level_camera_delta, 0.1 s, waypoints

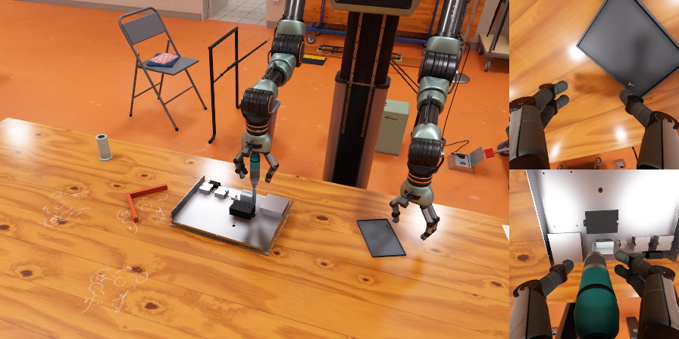R 14 703 988, -1 100 -2, -93 0 37, 60, tips 0 -39 145, 12 38 147, -12 38 146. L 453 779 858, 7 100 -7, -65 10 75, 75, tips 0 47 146, 12 -46 147, -12 -45 146. Base. Camera 827, 1 57 82, 100 -2 0

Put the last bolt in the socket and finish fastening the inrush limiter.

R501500500500500500501t500500500i500500500m500500500 L500500500500500500501t500500500i500500500m500500500 B500500500
